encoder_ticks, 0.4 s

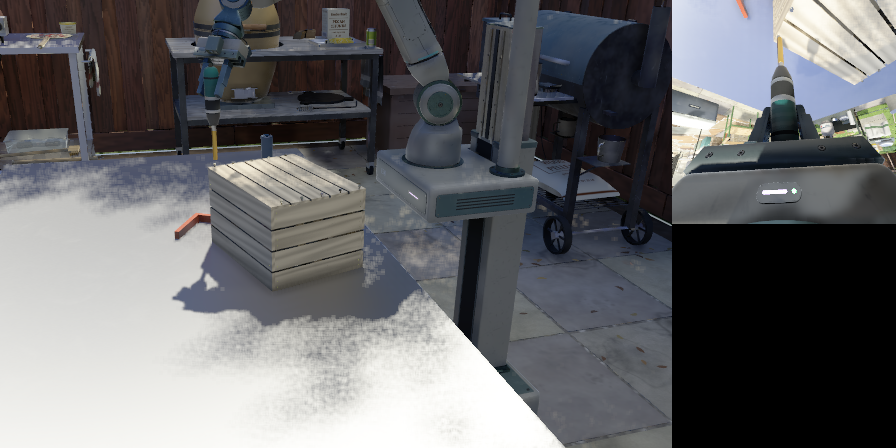R joints 19 22 15 92 30 50 -72, 646 34 369, 37 44 -82, -77 64 0, 34. Torso joints 526. Base. Camera 855 1555 662, -30 -88 -37, -95 31 2
2259,2295,2218,3098,2388,2619,1226,34,526,0,0,2048

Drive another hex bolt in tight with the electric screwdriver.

2257,2299,2219,3102,2389,2607,1223,0,526,0,0,2048
